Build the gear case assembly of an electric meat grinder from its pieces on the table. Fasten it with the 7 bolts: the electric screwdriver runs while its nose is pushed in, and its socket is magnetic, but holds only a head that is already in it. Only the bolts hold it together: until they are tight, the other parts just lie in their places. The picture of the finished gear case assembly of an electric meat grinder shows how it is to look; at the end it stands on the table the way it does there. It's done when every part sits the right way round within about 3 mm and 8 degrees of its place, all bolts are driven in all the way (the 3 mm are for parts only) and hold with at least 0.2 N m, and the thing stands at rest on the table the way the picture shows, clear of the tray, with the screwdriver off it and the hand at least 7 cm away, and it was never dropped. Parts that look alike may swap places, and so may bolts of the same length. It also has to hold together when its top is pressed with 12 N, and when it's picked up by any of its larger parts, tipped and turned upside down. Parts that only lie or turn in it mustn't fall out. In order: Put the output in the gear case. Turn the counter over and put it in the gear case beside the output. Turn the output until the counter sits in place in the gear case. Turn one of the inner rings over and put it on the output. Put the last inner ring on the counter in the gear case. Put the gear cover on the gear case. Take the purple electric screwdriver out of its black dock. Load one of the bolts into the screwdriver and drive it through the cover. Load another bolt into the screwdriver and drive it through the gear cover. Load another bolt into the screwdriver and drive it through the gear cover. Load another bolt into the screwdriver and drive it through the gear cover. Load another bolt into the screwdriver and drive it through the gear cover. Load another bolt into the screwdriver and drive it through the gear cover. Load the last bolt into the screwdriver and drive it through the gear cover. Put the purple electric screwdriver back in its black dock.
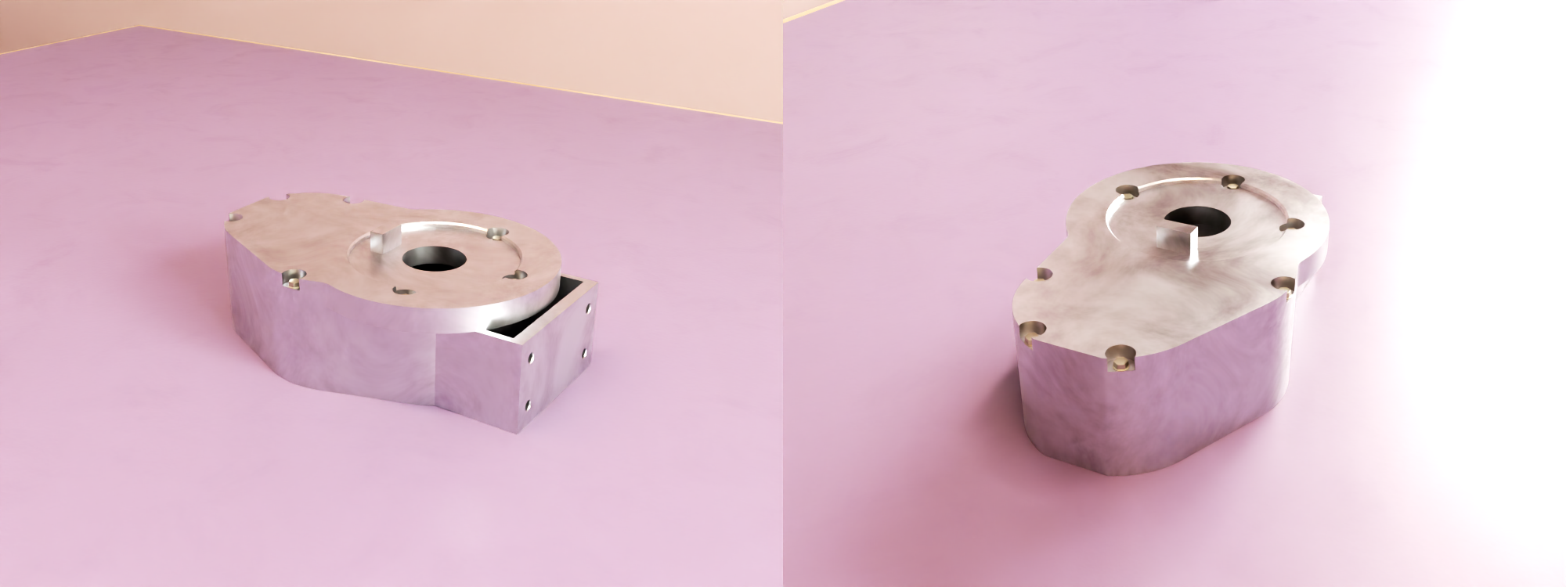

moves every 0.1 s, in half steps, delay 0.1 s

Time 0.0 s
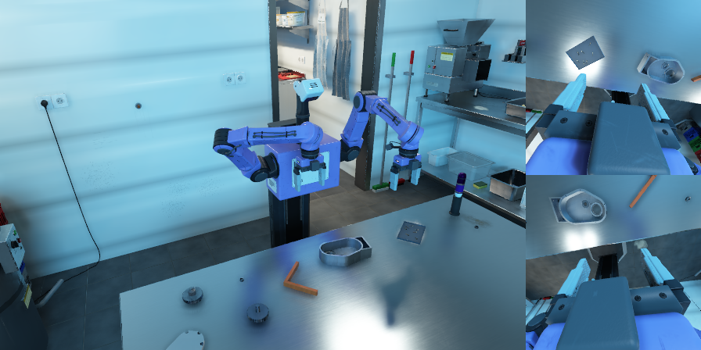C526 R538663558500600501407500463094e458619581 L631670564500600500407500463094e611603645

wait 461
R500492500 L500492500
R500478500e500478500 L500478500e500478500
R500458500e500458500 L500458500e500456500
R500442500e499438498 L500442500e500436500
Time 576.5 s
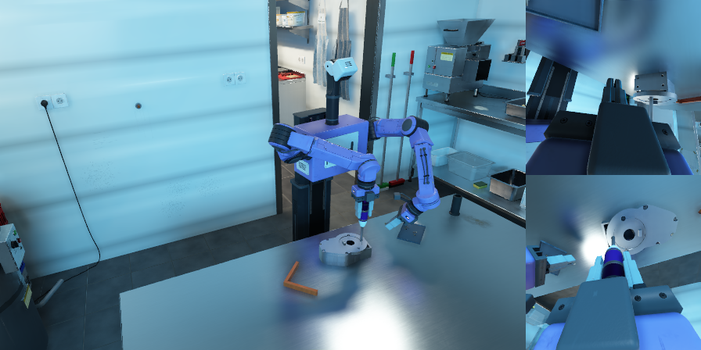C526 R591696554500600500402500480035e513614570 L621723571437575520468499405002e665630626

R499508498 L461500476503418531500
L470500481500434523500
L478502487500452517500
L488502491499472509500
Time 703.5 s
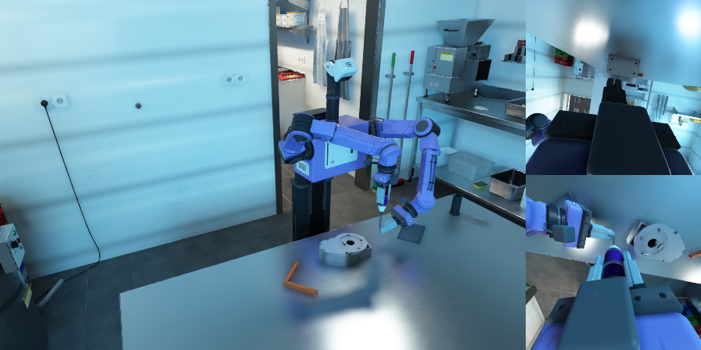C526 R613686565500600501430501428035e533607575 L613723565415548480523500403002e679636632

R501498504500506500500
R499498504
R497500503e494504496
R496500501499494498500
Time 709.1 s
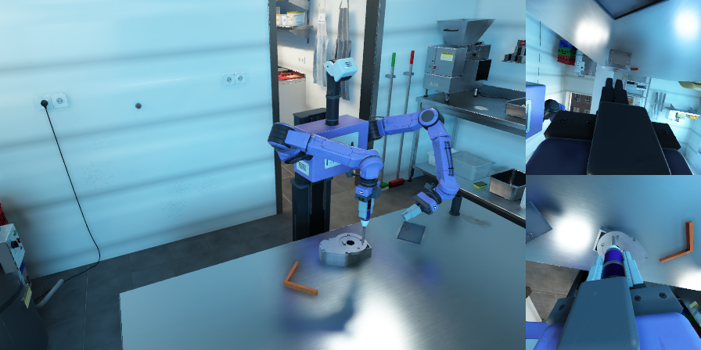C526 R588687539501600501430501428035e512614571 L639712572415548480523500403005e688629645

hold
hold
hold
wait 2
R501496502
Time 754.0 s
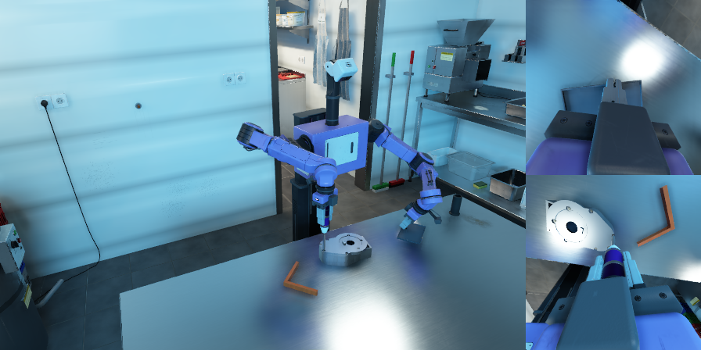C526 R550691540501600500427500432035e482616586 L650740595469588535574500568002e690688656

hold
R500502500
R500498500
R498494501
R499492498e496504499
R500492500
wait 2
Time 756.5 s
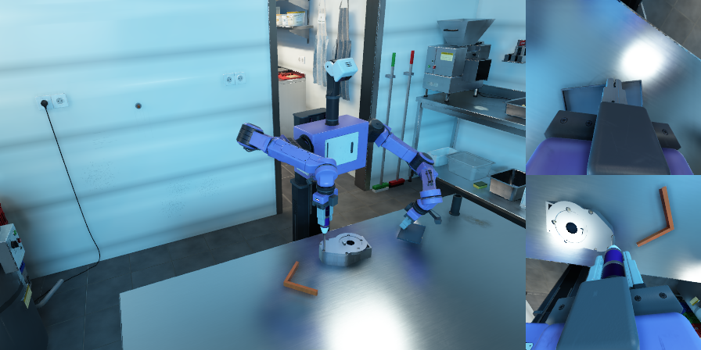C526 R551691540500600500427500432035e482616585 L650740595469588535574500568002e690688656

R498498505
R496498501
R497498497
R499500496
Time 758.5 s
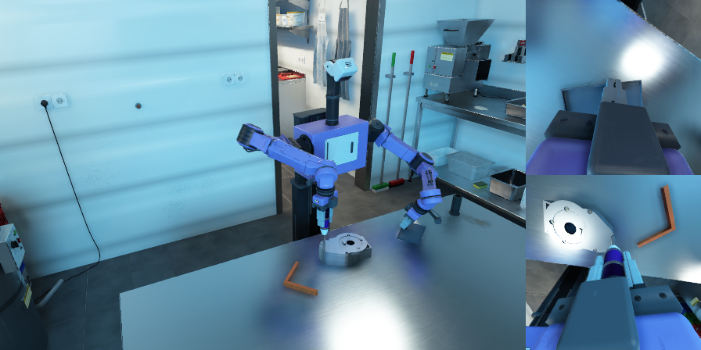C526 R550694540500600500427500432035e482617585 L650740595469588534574500568002e690688656

hold
hold
hold
hold
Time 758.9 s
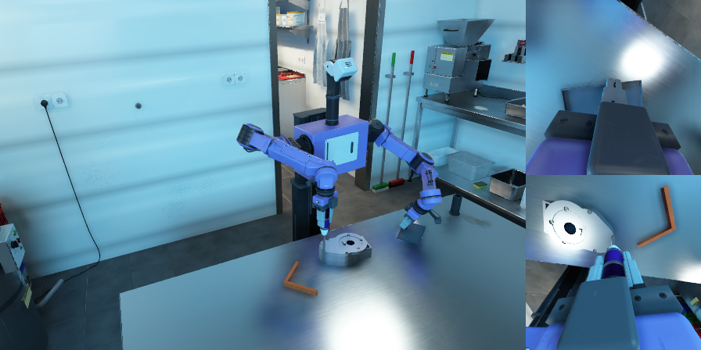C526 R550694540500600500427500432035e482617585 L650740595469588535574500568002e690688656

hold
Re546430522
hold
R502504499
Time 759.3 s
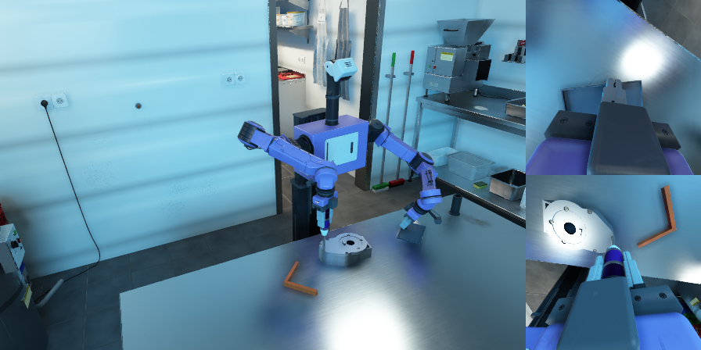C526 R550694540500600500427500432035e487610587 L650740595469588535574500568002e690688656

R503506501
R500508500
hold
L500496500
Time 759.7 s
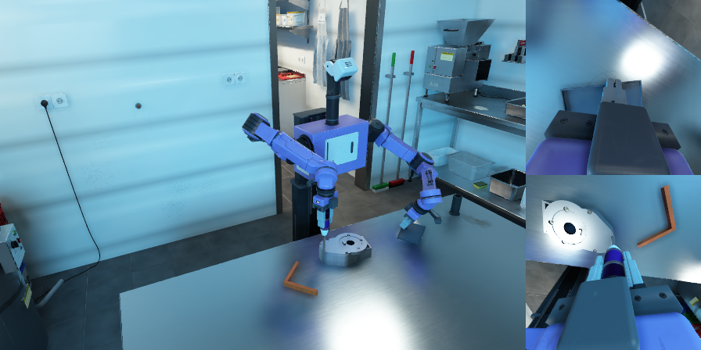C526 R550694540500600500427500432035e488608588 L650740595469588535574500568002e690688656

L500490500
R502508499 L499476498498494501500
L498464494497488499500
L493462488495472493500
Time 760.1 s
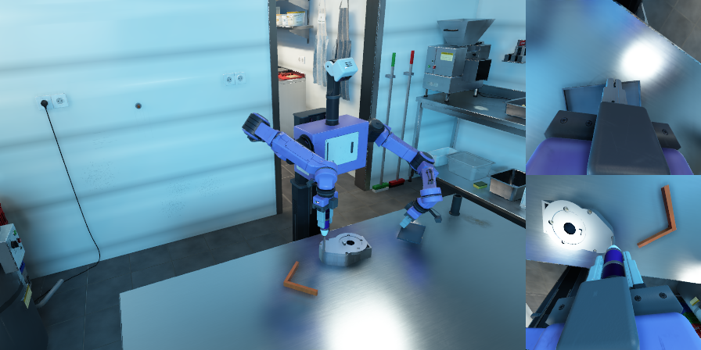C526 R550695540500600500427500432035e489608587 L650736595468589533572500570002e691686657

R500506500 L489466481491454488500e515492518
L485478476489436481500
L483486472487420477500e512502528
R500506500 L483492470490412472500
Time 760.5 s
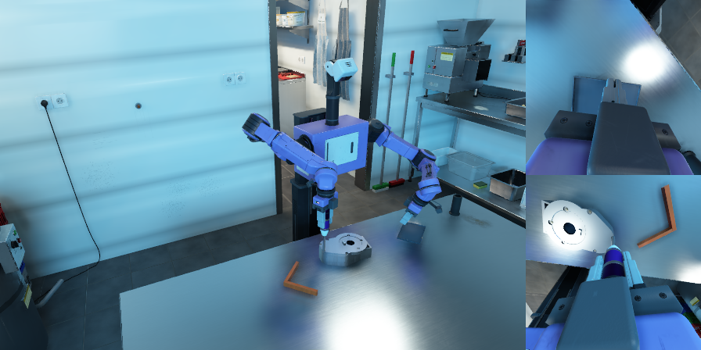C526 R550695540500600500427500432035e489608587 L648732591469594517544499590002e694685660

R500508500 L482494468492408471500e506494506
L482494468495408470500
L483494472499408468500e497484475
L484494474504408469500
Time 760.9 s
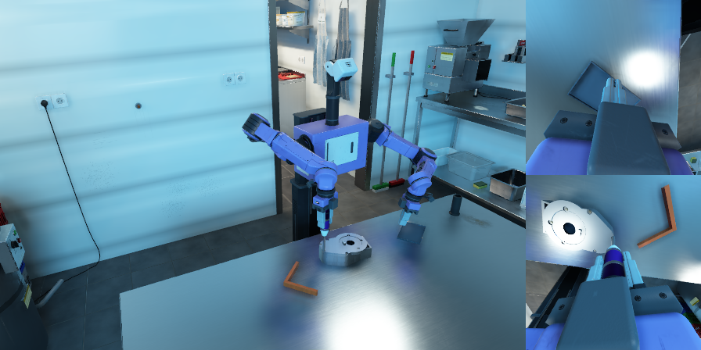C526 R550695540500600500427500432035e489608587 L645731586482598500491499600002e694683659

L483492476508408469500e483472447
R500508500 L484492478513408472500
L482492481518406472500e471458427
L481492483521406475500
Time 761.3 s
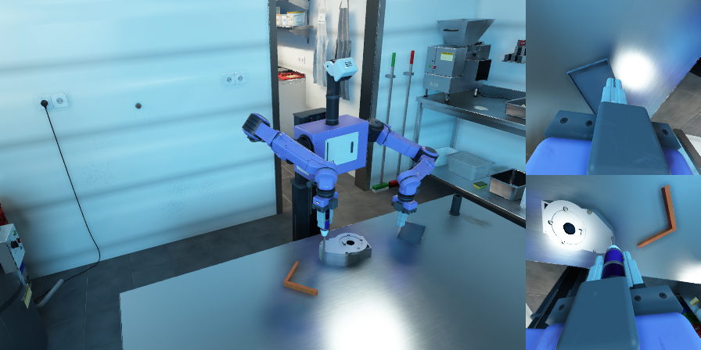C526 R550695540500600500427500432035e489608587 L641729583500600502440498580002e691677649

L481492483524406478500e461450427
L479490484525408482500
L476490485529408485500e454454438
R500508500 L474490486531408491500
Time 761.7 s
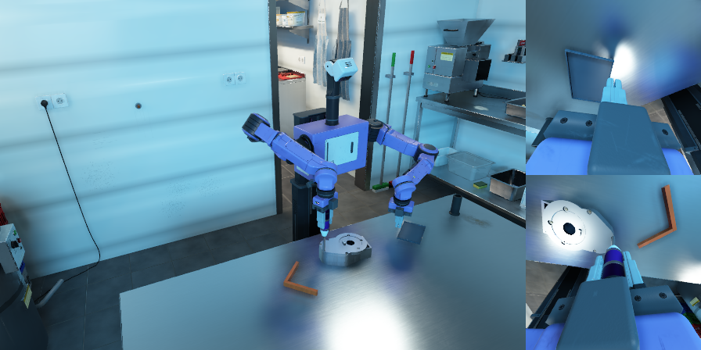C526 R550695540500600500427500432035e489608587 L637728580506598519407499536002e684668637

L473490484532406495500e458468456
L471490485532406499500
L467490484531406504500e470484475
L466488483529408509500
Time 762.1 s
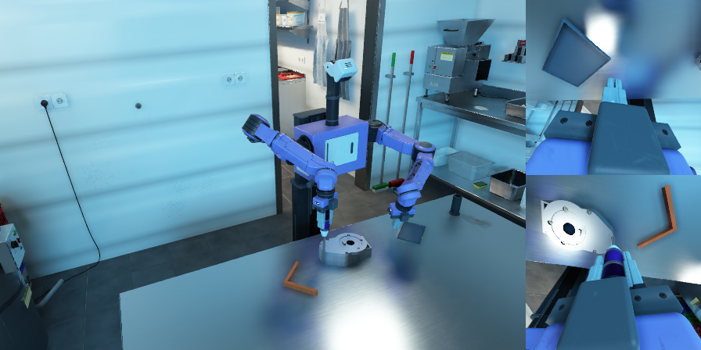C526 R550695540500600500427500432035e489609587 L632726578492592538402499480002e677663630

L465488479528408513500e489502493
R502508499 L464490477527408516500
L464492477525408521500e516518515
L462494478522408524500
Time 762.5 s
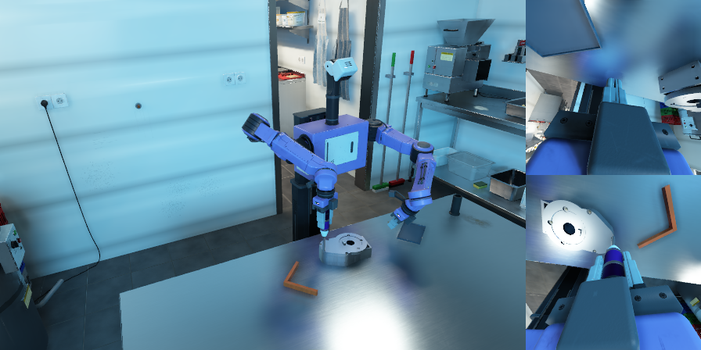C526 R550696540500600500427500432035e489608587 L626724574462584540427499432002e676664629

R500508500 L459496476518406527500
L459498476515406529500e557532558
L462500478509406531500
L465500479505412530500
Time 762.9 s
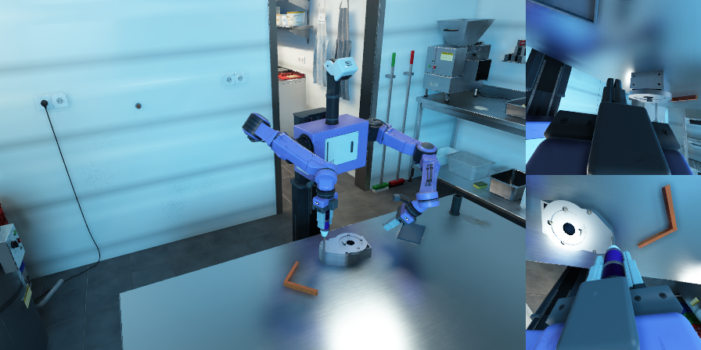C526 R550696540500600500427500432035e489608587 L619724570433572518475500403002e685668637

L469500479502418529500e553534576
L475498484500434523500
L483498487498452518500
L490498491497470510500
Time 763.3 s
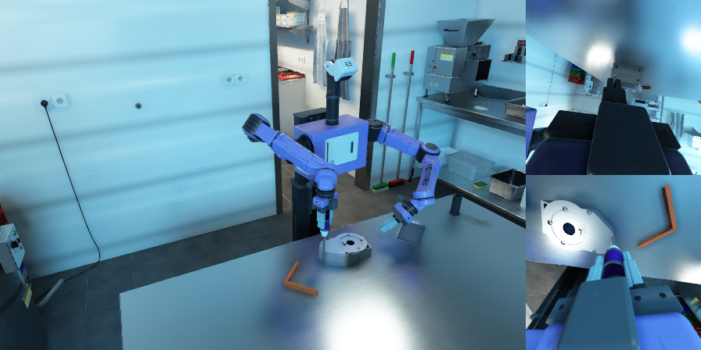C526 R550696540500600500427500432035e489608587 L614723567422561488516501401002e692673648

L496500495498486505500
hold
hold
hold
hold
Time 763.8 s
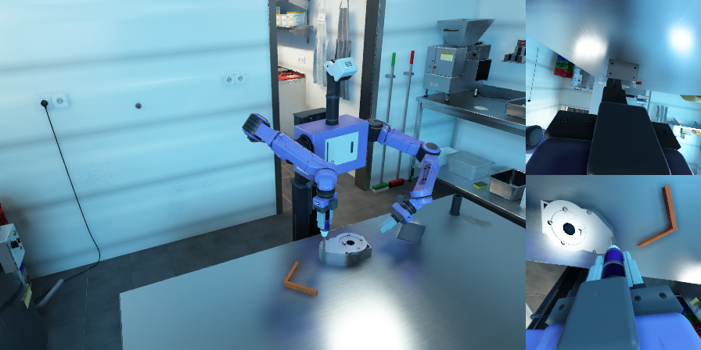C526 R550696540500600500427500432035e489608587 L614723566422559482522500402002e693673650

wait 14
R500504500
R500498500
R500490500
R500480500
R502470499
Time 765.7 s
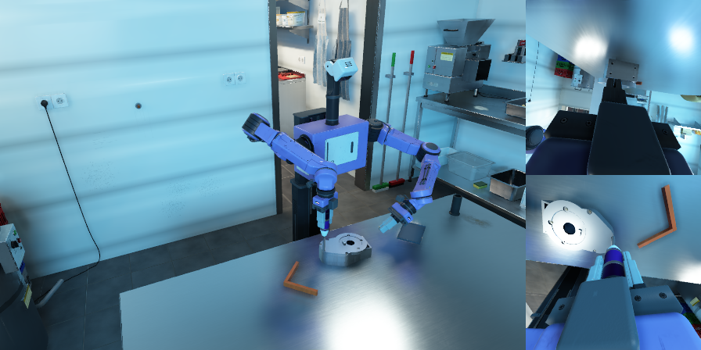C526 R550695540500600500427500432035e488608588 L614723566422559482522500402002e693673650

R511456502
R528456511500502500500e515484507
R549460518500504500500
R573472526500506500500
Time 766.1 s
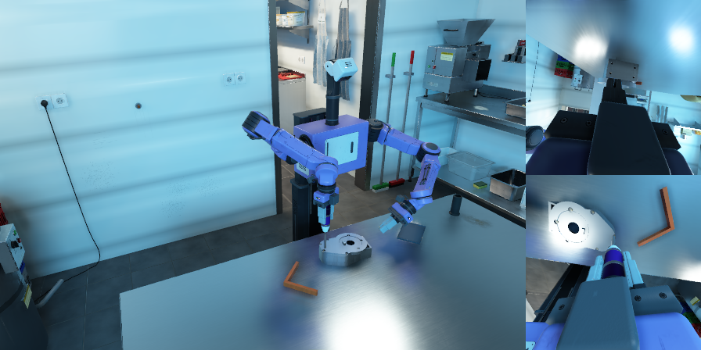C526 R553688541500600500426500432035e491605589 L614723566422560482522500402002e693673650

R593480534500506500500
R604486541500506500500e578468486
R609488543500506500500
R609488543499506498500
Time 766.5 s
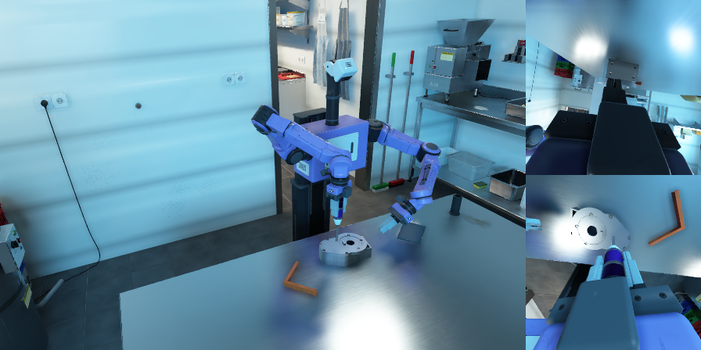C526 R568685546500600500424500435035e504599587 L614723566422560482522500402002e693673650

R609490543499506498500
R609492543499508498500e589486498
R610492545501508497500
R612492544501508497500
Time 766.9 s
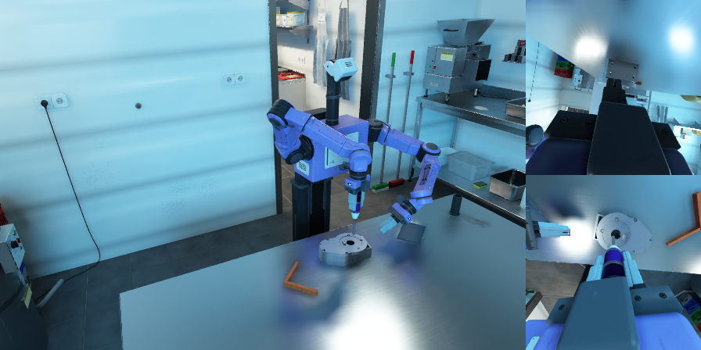C526 R587684554500600500421500438035e520596587 L614723566422560482522500402002e693673650

R611490541501506497500
R603490537500506500500
R586490532500506500500e572504506
R565492525
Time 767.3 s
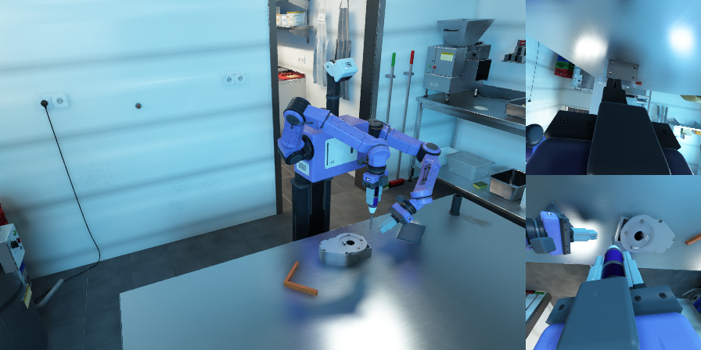C526 R606683560500600501419500442035e535595588 L614723566422560482522500402002e693673650

R542494515
R522496507
hold
hold
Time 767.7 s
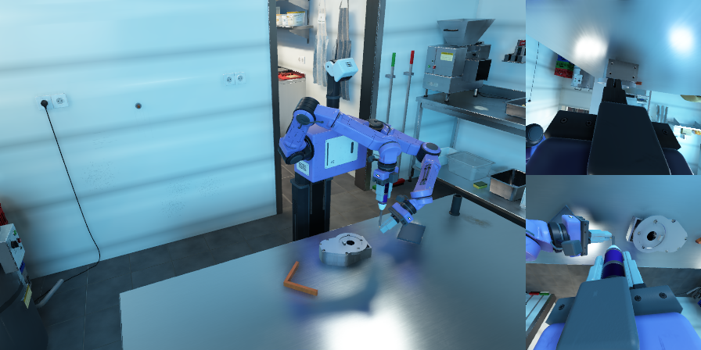C526 R613682563500600501418500443035e539596588 L614723566422560482522500402002e693673650

hold
hold
R498496501
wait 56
R501498502500496500500
R501500504500488500500
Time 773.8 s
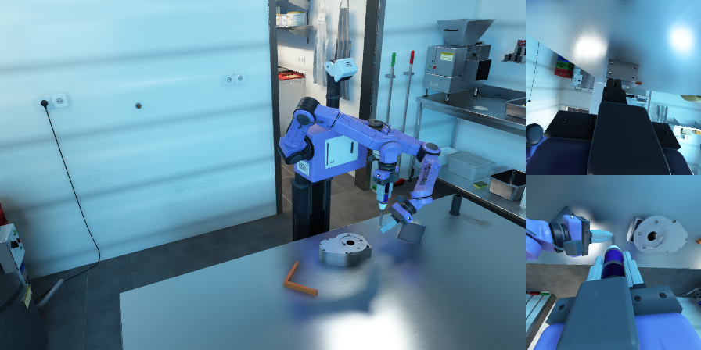C526 R613682563500600501418500443035e539596588 L614723566422559482522500402002e693673650

R501504508500478500500
R502506512500470500500
R503508514500468500500
R502508512500470500500
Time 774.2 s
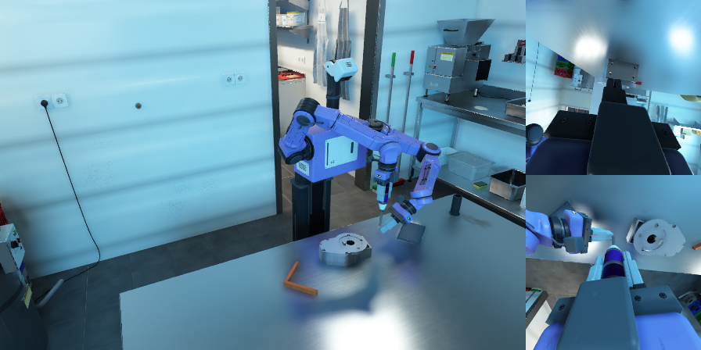C526 R613683564500600500426500432035e539597587 L614723566422559482522500402002e693673650

R501506508500478500500
R499504504
R500502500
R500502500
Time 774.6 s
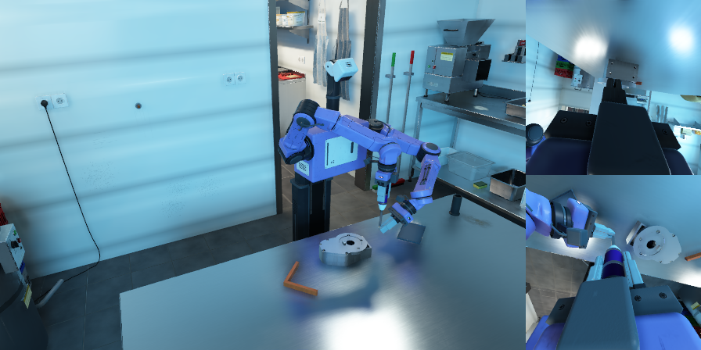C526 R613684565500600500435500424035e539597586 L614723566422559482522500402002e693673650

R502502499
R503500501
R501500502
R498498505
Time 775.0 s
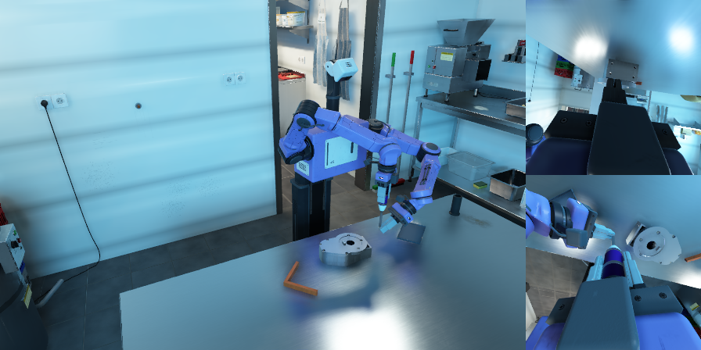C526 R614685565500600500435500424035e539598586 L614723566422559482522500402002e693673650

R495500504
R496498499
hold
R501498497500504500500
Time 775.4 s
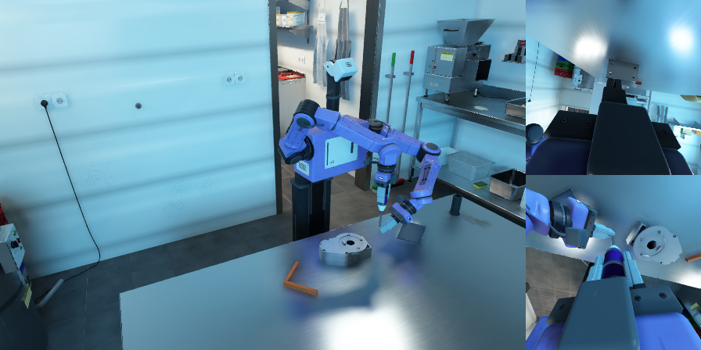C526 R613685565500600500435500424035e538597586 L614723566422559482522500402002e693673650

hold
R503498501500504500500
R503498501499498498500
R501498502499492498500
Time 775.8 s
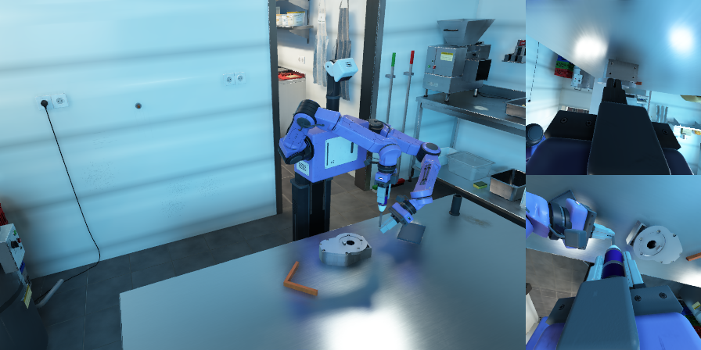C526 R613685565500600501434500425035e539597586 L614723566422560482522500403002e693673650

R499498503499490498500
hold
R498498501500498500500
R500498500500504500500
